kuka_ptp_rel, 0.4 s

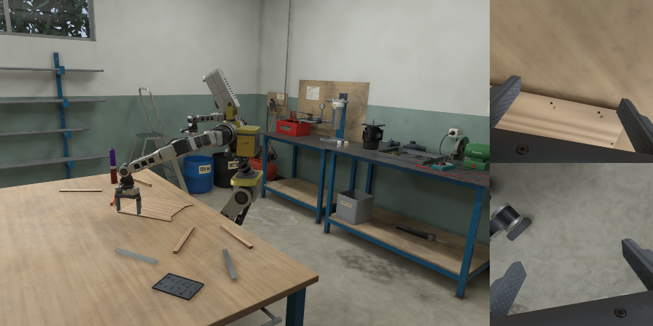R joints 100 62 -98 114 -85 89 -10, 399 -260 181, 0 0 -100, 88 -47 0, 110. L joints 86 75 -113 63 -78 66 71, 399 587 34, 0 0 -100, 100 -9 0, 110. Torso joints 374. Base. Camera -537 2019 708, 23 -94 -25, -97 -24 3

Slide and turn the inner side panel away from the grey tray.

L: PTP_REL {A1 -0.44, A2 -0.31, A3 0.00, A4 -0.33, A5 0.23, A6 -0.36, A7 -0.08}
